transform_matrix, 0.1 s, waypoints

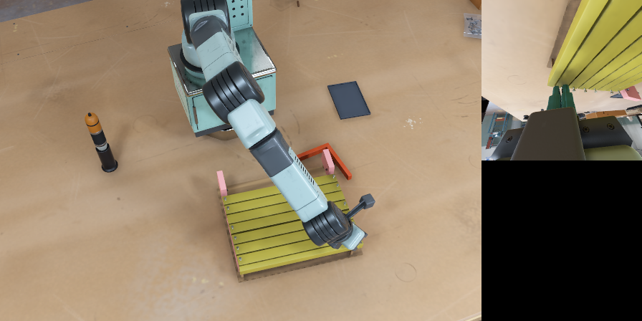R 556 146 87, -22 52 -83, -92 -39 0, 6. Camera 1105 -281 1219, -60 17 -78, 33 94 -5
matrix: 0.323 -0.921 -0.217 0.556 -0.760 -0.389 0.521 0.146 -0.564 -0.003 -0.826 0.087; gripper: 0.006

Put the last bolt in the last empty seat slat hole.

matrix: 0.323 -0.921 -0.216 0.556 -0.760 -0.389 0.521 0.146 -0.564 -0.004 -0.826 0.083; gripper: 0.005
